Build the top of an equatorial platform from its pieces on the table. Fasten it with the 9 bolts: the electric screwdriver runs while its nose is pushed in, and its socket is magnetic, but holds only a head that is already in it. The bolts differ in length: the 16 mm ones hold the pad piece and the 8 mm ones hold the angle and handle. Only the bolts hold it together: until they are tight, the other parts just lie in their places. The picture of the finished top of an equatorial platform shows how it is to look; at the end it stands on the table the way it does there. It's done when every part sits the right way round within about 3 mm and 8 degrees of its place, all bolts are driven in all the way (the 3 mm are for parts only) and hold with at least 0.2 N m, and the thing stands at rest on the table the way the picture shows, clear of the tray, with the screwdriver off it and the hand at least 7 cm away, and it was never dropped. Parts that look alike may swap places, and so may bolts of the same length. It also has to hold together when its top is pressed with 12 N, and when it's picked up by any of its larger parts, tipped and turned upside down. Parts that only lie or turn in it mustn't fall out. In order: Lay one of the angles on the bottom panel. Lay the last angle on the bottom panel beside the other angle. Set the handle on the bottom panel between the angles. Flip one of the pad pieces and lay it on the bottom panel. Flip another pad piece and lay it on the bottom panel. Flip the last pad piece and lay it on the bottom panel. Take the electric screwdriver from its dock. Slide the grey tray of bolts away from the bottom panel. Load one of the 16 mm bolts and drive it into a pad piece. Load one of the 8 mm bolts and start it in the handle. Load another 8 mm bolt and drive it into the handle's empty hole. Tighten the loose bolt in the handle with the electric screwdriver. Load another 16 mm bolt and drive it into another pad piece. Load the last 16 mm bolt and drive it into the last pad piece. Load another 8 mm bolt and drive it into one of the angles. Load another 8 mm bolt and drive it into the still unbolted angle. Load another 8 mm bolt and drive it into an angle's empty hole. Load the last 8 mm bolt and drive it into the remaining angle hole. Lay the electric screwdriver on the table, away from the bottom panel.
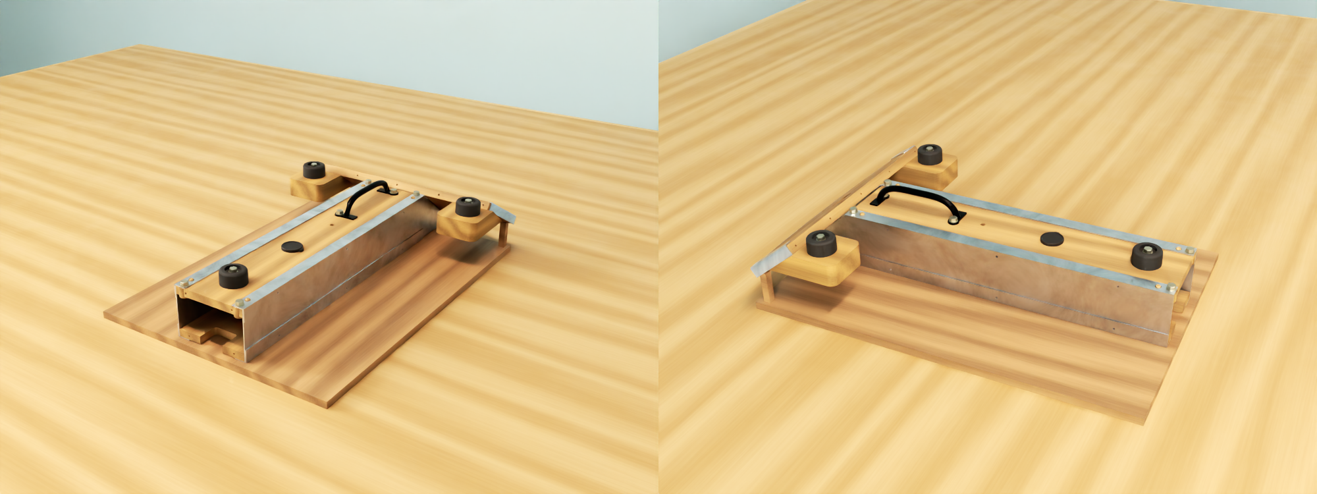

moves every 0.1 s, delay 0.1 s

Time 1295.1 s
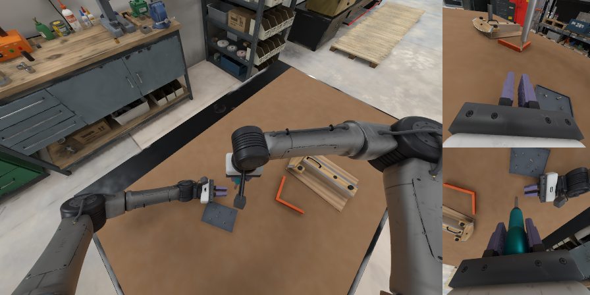C560 R514617292499600500400499498034e597569291 L506673293599513500500500400012e395627264 E500560

hold
hold
hold
hold
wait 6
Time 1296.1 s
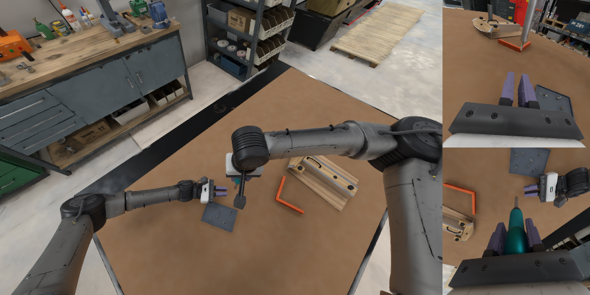C560 R514617292499600500400499498034e597569291 L506673293599513500500500400012e395627264 E500560

hold
hold
hold
hold
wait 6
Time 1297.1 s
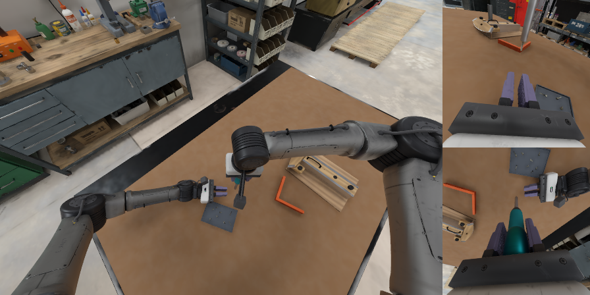C560 R514617292499600500400499498034e597569291 L506673293599513500500500400012e395627264 E500560

hold
hold
hold
hold
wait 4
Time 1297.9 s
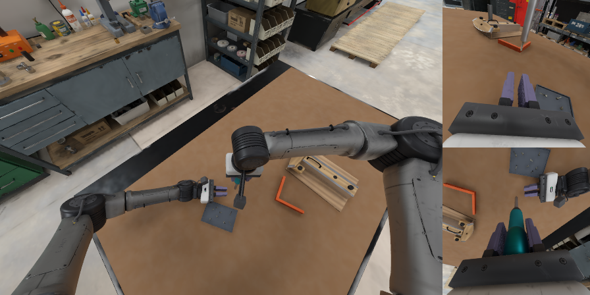C560 R514617292499600500400499498034e597569291 L506673293599513500500500400012e395627264 E500560

hold
hold
hold
hold
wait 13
